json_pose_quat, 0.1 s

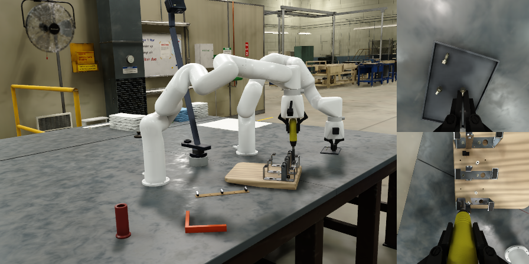R 462 167 219, 4 0 -100, -90 -43 -3, 33. L 422 660 28, 0 0 -100, 81 58 0, 3. Camera 1361 -1286 538, -71 68 -19, 69 72 -4
{"right": {"position": [0.462, 0.167, 0.219], "rotation": [0.009, -0.845, 0.534, -0.018], "gripper": 0.033}, "left": {"position": [0.422, 0.660, 0.028], "rotation": [0.000, 0.456, 0.890, 0.002], "gripper": 0.003}}

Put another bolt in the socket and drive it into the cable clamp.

{"right": {"position": [0.463, 0.167, 0.219], "rotation": [0.011, -0.846, 0.533, -0.017], "gripper": 0.000}, "left": {"position": [0.422, 0.660, 0.027], "gripper": 0.000}}
